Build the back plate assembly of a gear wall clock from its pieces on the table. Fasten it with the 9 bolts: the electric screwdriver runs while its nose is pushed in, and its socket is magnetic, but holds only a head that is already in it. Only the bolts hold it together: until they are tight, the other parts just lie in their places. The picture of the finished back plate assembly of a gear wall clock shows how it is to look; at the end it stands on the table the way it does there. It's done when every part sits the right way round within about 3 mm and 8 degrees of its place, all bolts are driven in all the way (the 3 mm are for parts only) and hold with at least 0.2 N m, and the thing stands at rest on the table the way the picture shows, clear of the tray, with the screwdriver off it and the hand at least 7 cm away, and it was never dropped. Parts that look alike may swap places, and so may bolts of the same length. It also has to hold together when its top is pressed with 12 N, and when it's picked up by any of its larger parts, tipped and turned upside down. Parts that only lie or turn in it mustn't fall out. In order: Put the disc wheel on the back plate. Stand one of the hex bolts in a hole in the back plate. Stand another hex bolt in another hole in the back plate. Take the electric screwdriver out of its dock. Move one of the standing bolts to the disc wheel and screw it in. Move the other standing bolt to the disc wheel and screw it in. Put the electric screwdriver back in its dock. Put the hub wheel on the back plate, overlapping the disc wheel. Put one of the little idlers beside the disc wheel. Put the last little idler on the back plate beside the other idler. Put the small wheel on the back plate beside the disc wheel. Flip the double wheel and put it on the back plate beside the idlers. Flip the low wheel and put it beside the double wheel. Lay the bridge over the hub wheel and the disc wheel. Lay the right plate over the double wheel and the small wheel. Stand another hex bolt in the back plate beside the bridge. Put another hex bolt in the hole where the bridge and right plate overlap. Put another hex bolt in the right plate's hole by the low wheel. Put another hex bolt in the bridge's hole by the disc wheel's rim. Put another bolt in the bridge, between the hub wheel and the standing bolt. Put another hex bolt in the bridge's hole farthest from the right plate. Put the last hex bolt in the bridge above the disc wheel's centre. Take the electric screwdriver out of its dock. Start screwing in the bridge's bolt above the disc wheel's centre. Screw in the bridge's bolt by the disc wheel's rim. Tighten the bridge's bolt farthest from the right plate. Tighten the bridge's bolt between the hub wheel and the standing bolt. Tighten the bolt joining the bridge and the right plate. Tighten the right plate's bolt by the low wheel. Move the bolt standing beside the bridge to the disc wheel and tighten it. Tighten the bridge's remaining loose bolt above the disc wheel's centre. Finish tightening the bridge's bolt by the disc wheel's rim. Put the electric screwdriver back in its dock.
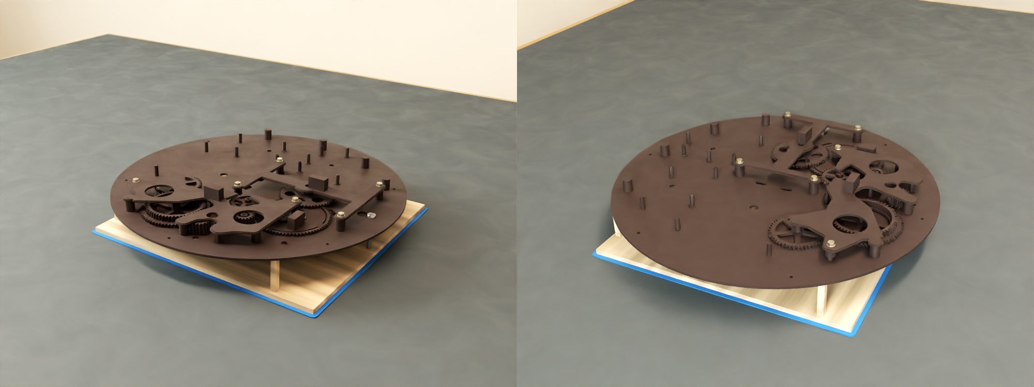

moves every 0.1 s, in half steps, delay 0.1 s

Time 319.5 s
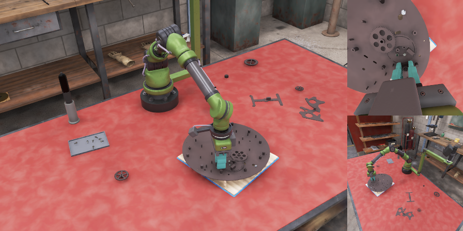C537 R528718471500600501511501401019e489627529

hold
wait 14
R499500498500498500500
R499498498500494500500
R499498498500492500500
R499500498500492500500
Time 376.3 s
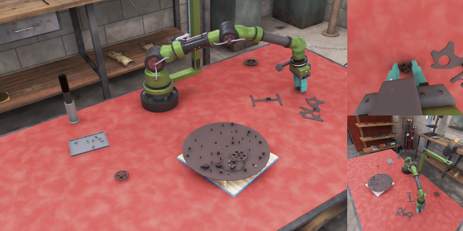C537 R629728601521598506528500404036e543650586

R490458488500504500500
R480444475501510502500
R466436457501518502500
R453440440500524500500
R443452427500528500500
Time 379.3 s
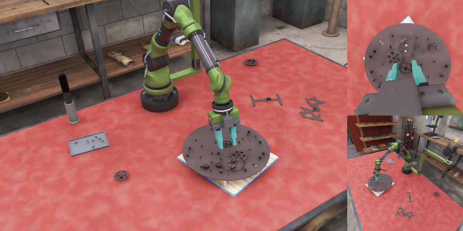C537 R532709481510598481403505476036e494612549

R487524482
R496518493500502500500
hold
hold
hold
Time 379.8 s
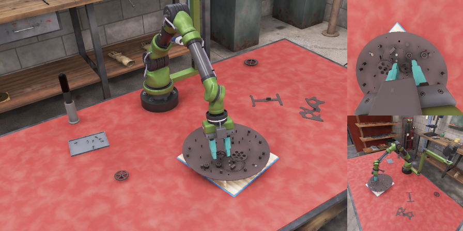C537 R529713477509598481402505480036e495614547

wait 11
R500504500
R503508501
R503510501
R503506501
hold
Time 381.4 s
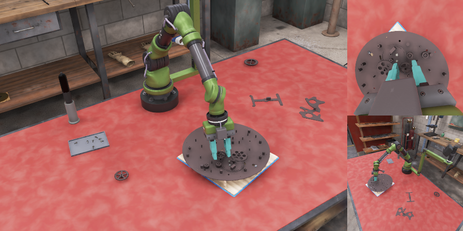C537 R529715477509598481402505480036e496615546

hold
hold
hold
hold
R498500501
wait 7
R499504498
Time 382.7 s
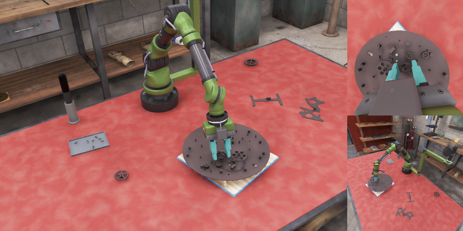C537 R529715478509598481402505480036e496615546

R499506498
R500504500
hold
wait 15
R498502501
R498506501
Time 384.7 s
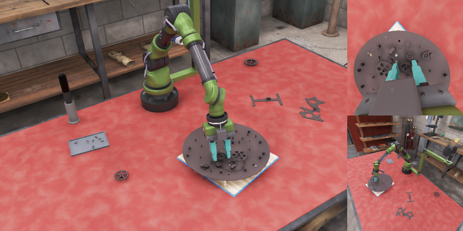C537 R529716477509598481402505480036e496615546

R498508501
R498512501500500500500
R497512499
R500508500
R500504500500500500500
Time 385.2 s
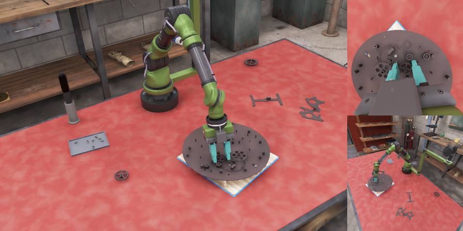C537 R529718477509598481402506480036e496616545

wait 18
R500502500500500500514
R500502500500500500507
hold
hold
hold
hold
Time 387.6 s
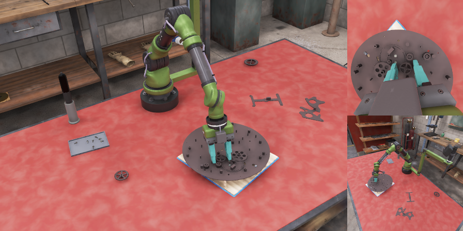C537 R529718477510598480402506480043e496616545

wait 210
R499498498
R499490498
R500478500500500500537
R502462511506500501500
R509458530512500504500
R518468555522500505500
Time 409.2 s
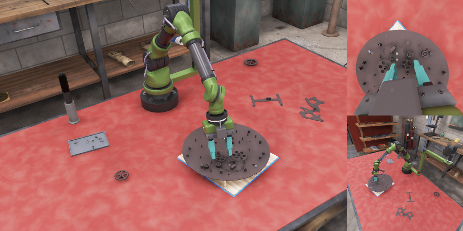C537 R530711482508599487402505481068e495613548

R524480579531500509500
R529494600540498511500
R530502611544498510500
R527504615547498511500
R526500616548500512500
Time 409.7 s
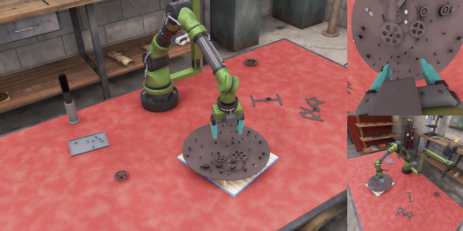C537 R538709510499597525402504481080e498614549

R527496615548500512500
R528494612548498512500
R526492613549498510500
R527492615549498510500
R529490614548500512500
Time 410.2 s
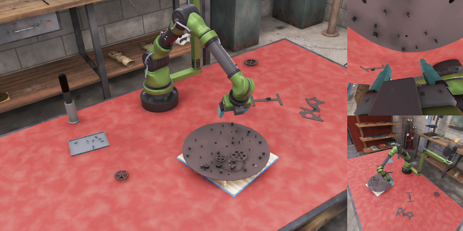C537 R545708538490579561402502481080e504618547

R529490614547500511500
R526490613543500508500
R524490610536498508500
R522492607528498506500
R523494604519500504500
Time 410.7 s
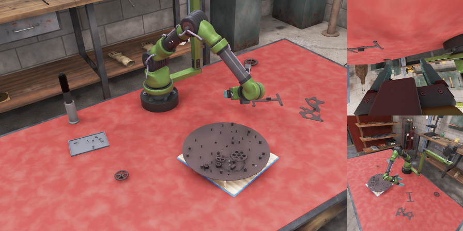C537 R552705569484551585402501481080e512623548

R526498602508502502500
R529500602
R531498603500504500500
R534496604500508500500
R534498604500510500500
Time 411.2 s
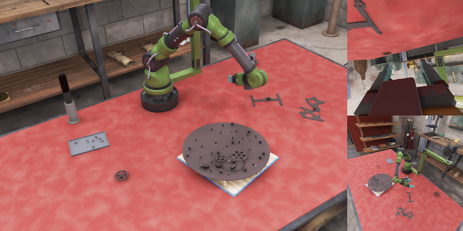C537 R560704597486547587401500484080e517620559

R533502602500510500500
R532502600499510498500
R532502600499512498500
R532502600500512500500
R530500601500510500500
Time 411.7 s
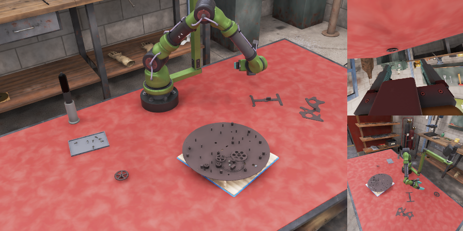C537 R569705626494547588400500493080e521620571

R533498602499510498500
R536500603499512498500
R538504602500512500500
R535516601500510500500e528526537
R532532596501510497500e536538524
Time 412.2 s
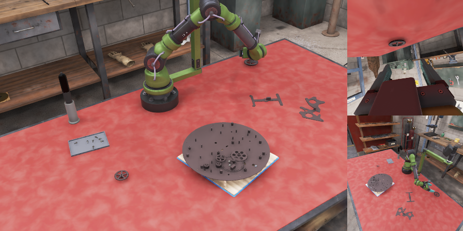C537 R579706654502547588400499502080e527623583

R526546583501510497500e541550510
R520554563499508498500e540554503
R514552541e534552498
R509538518
R504520502500502500500e511520488
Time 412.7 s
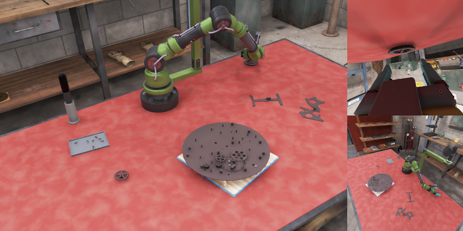C537 R583719669506547588400500507080e537636584

R502508499
hold
hold
hold
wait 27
R500506500
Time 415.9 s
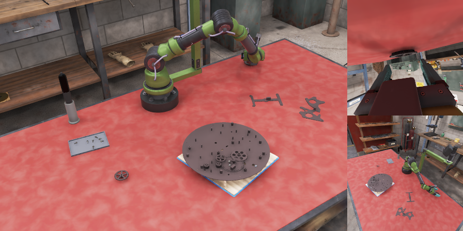C537 R583720669507547588400500508080e537637583

R500514500
R500520500
R499522503
R499518503
R498514501
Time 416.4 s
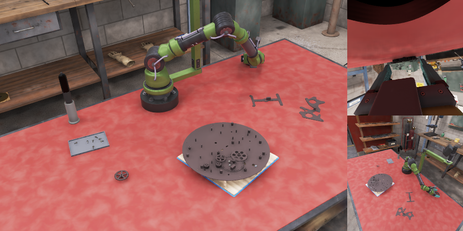C537 R583725669507547588400500508080e539641583

R498508501
hold
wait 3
R500500500500500500493
hold
R502500499
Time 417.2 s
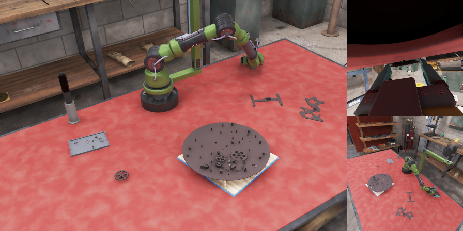C537 R583726669507547588400500508075e540642583

R502500499500500500493
hold
R500500500500500500493
hold
hold
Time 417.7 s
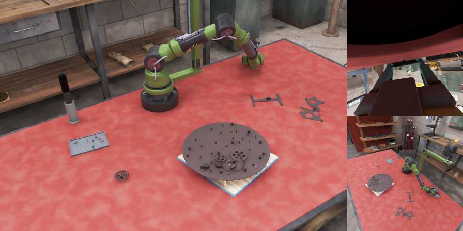C537 R583726669507547588400500508070e540642583

R500500500500500500504
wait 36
R499494498
R498484497499500498500
R495466484493500500500
R490452469482500502500
R480442446471498502500
R473438427460498504500e423404508
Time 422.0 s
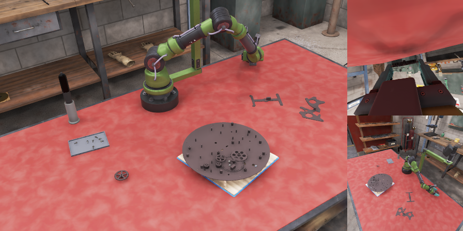C537 R581717664507555583400501508070e531627585

R467450410451496505500e418416502
R465466395446496503500e422430504
R464484386443496503500e431446503
R464496383441496504500e444462502
R466504382441498504500e454470505
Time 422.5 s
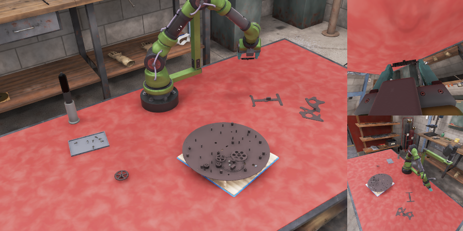C537 R572707637503587549400501505070e511610585

R465506380440498502500e461478506
R464506383440496502500e469482503
R466506382440496502500e474488504
R466502382440498502500e479490504
R466498382439498500500e484492501
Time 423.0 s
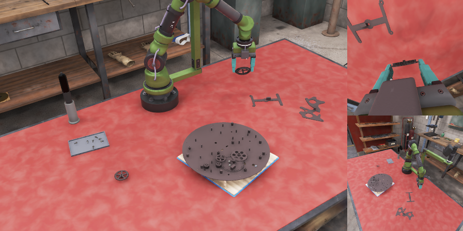C537 R561708603501600491400501502070e502605586

R467506384439496500500
R465516387442496501500e512506500
R464530390443498500500e531514493
R466542394445498499500
R471550412452496499500e563534498
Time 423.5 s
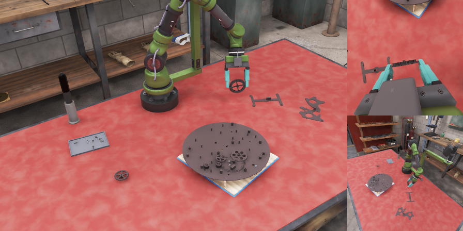C537 R552713575501584446400501500070e506607586

R476554432462496500500
R485544457476498499500e556538495
R492528479487500499500
R496514490496500500500
hold
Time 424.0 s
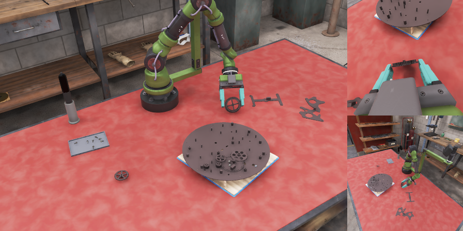C537 R548723562502568427400501498070e518615585

hold
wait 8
R500502500
R500506500
R500508500
R499506503504500500500
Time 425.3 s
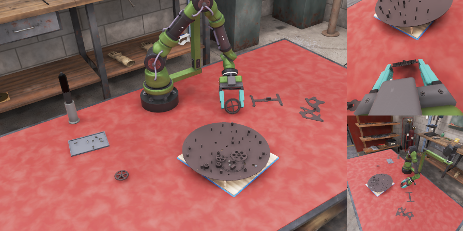C537 R548724562502567426400500498070e519615585

R500508507514500500500
R499508513529500501500
R498510515539500502500
R497510518542500502500
R496512517542500502500
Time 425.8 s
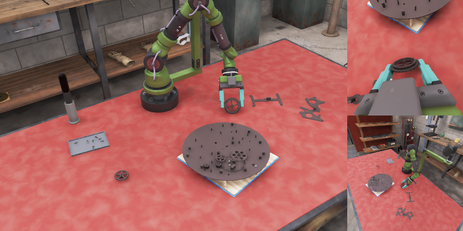C537 R548725565502582443400501498071e511610578

R498512515542500502500
R499514513543500501500
R499514510546500502500e473500439
R499512506546500502500
R500510504540502501500
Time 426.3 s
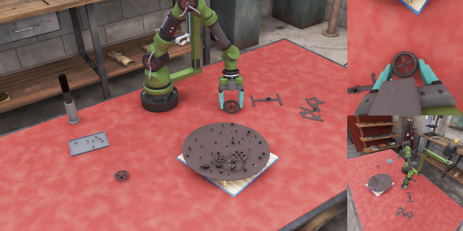C537 R547729569501599484400500497071e503609565

R502506503531500500500
R501504502519500500500
R500502500509500499500
hold
hold
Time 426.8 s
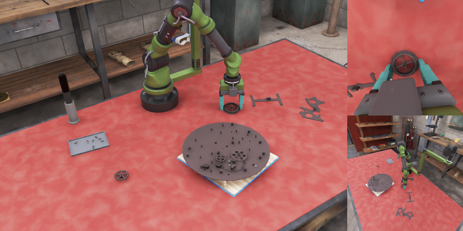C537 R547729569501600500400501498070e500611557

hold
hold
R500502500500500500514
R500502500500500500510
hold
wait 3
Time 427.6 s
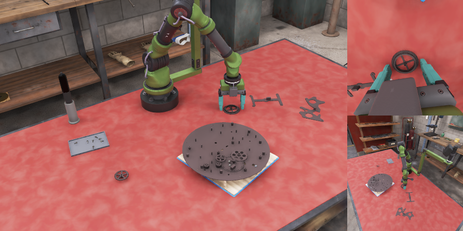C537 R548729569501600500400501498080e500611557

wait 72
R498500501
R498494501
R500484500497500499493
R500468493488500500500
R499456487478500499500
R500458481471500499504
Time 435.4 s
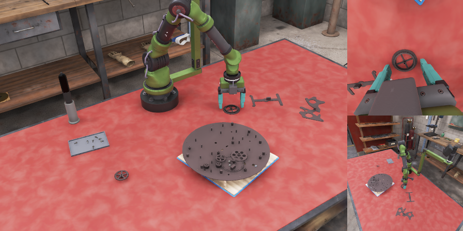C537 R547724568501600494400501498080e497607563

R499466479467500500500
R500482486476500499493
R499498491488500500500
R500510496
R501516497500500500504
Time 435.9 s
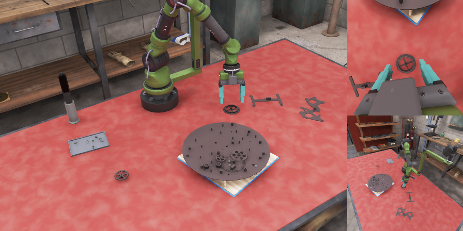C537 R547719564501597474400500498067e497605569

R500512500500500500493
hold
hold
R500500500500500500493
hold
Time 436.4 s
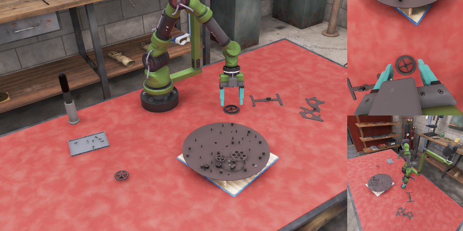C537 R547721564501597474400500498061e498605569

R500500500500500500493
hold
R500500500500500500493
hold
R500500500500500500493
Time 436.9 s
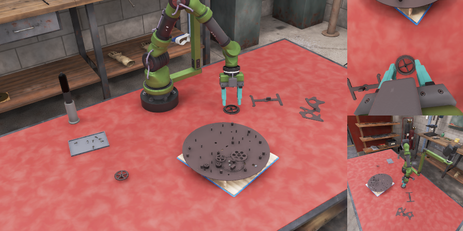C537 R547721564501597474400500498052e498605569

hold
hold
hold
R500500500500500500493
hold
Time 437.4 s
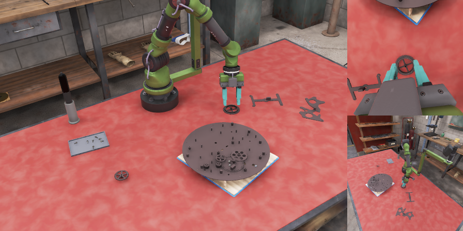C537 R547721564501597474400500498038e498605569

R500500500500500500493
hold
R500500500500500500493
hold
R500500500500500500495
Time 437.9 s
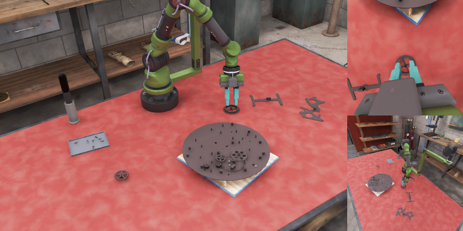C537 R547721564501597474400500498019e498605569

hold
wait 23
R500502500
R502510499
R502518499
R501526502
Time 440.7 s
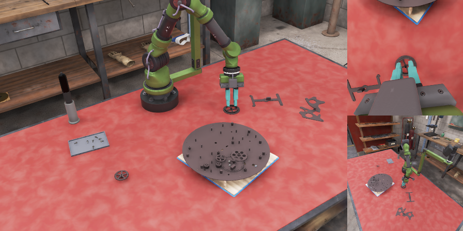C537 R547723564501597474400500498019e500606568

R498528501
R499520498
R500510500
hold
hold
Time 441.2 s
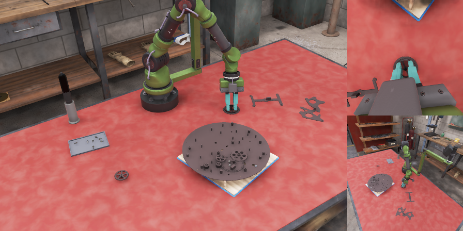C537 R547728564501597474400500498019e504608567

hold
hold
R500500500500500500481
hold
R502500499
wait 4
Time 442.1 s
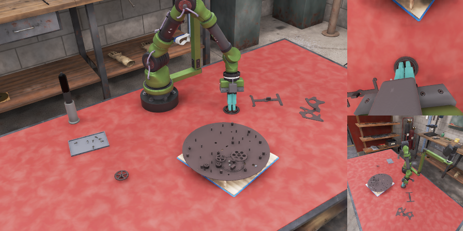C537 R547728564501597474400500498006e504609567

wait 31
R500498500
R499490498
R500478496
R497464488
R492450472
R481438451
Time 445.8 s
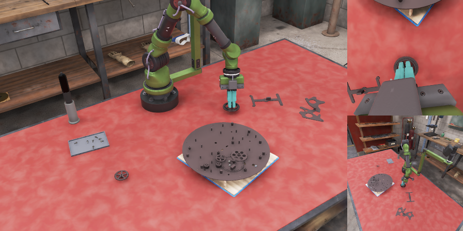C537 R546720561501597474400500498006e496605569

R472438433500498500500
R465448418
R461462411500498500500
R460478410
R462492408498498501500
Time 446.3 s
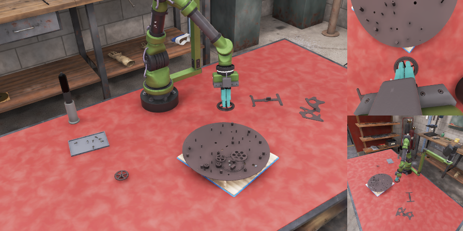C537 R536707536502597475400501496006e482600574

R467500405
R466504404
R462506406e490510457
R459504408
R459502408500500500500
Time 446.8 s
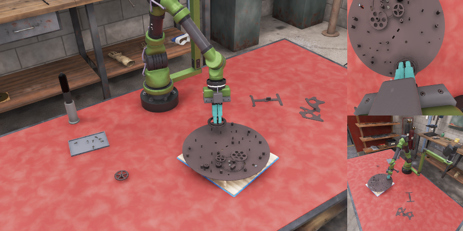C537 R526708513501597474400500496006e479602564

R460502407
R462502408500500500500
R463500410
R465498414500500500500
R469502425
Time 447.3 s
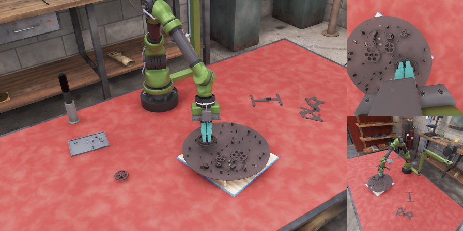C537 R516708488502597475400500495006e475607551

R475514445500500500500
R483522466
R491522482
R499514494
R502506499
